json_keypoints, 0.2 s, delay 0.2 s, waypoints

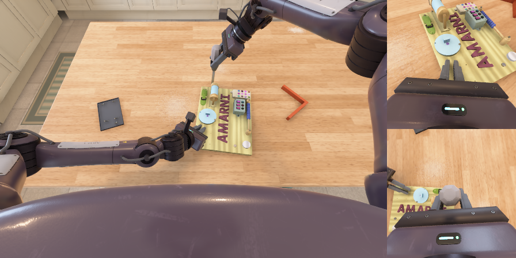R 662 -79 172, 0 57 -82, 100 0 0, 34. L 443 -31 29, 63 -45 -63, -58 -82 0, 9. Base. Head 0 62. Camera 120 0 640, 47 0 -88, 0 -100 0
{"right": {"points": [661.4, -146.5, 271.2, 634.8, -78.6, 172.2, 689.0, -78.6, 172.4]}, "left": {"points": [367.2, 22.6, 105.2, 434.4, -43.0, 29.1, 451.2, -19.3, 29.0]}, "base": [0.0, 0.0, 0.000], "head": [-0.001, 1.082]}

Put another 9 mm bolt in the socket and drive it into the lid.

{"right": {"points": [661.9, -147.6, 285.7, 651.6, -78.4, 187.7, 671.6, -78.4, 187.7]}, "left": {"points": [367.7, 23.6, 110.8, 434.1, -41.5, 33.5, 451.1, -17.4, 33.5]}, "base": [-0.1, -0.4, 0.000], "head": [0.000, 1.080]}
